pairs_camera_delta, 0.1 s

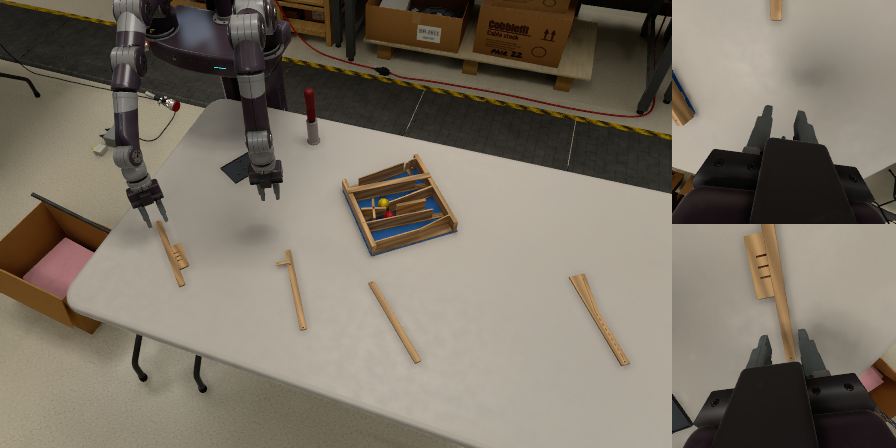R -556 -13 1708, 19 81 55, -89 38 -24, 40. L -199 -89 1659, 4 61 79, -100 8 -1, 33. Base. Camera 1372, -4 -62 -78

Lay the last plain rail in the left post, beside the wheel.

R: position x=+3 y=+25 z=+19 rotation rx=-1.0 ry=-0.1 rz=+0.1 grip=+3 | L: position x=+0 y=+0 z=+0 rotation rx=+0.1 ry=+0.0 rz=+0.0 | base forward=+0 left=+0 turn_left=+0.0
